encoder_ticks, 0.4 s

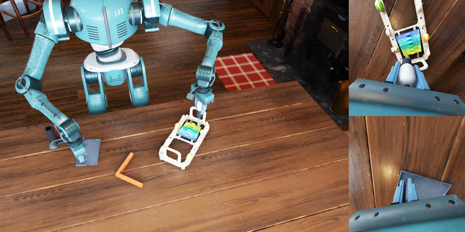R joints 45 31 -58 76 53 -84 106, 503 -218 27, 0 0 -100, -94 -33 0, 8. L joints 67 63 -76 96 80 -85 -40, 461 355 167, -1 0 -100, -95 -32 1, 34. Torso joints 448. Base. Camera 1309 -23 1074, -66 20 -72, 26 96 2
2557,2404,1388,2907,2649,1088,3250,8,2815,2763,1184,3135,2953,1078,1597,34,448,0,0,2048

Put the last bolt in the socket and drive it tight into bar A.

2550,2396,1384,2900,2641,1098,3254,9,2816,2763,1185,3137,2953,1077,1598,0,448,0,0,2048
